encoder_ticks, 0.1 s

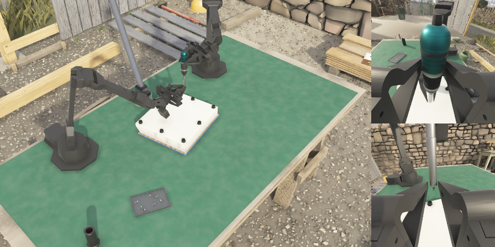R joints 59 15 114 134 43 34, 255 47 191, 3 100 -9, 100 -3 0, 17. L joints 44 -6 105 78 55 90, 257 51 333, -17 -95 -26, -98 18 1, 31. Camera 1256 -977 1271, -51 53 -67, 73 69 -1
2717,2221,3350,3574,2542,2432,17,2551,1978,3244,2937,2675,3068,31

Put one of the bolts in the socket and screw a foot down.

2715,2220,3354,3571,2546,2431,16,2551,1978,3246,2938,2675,3067,27
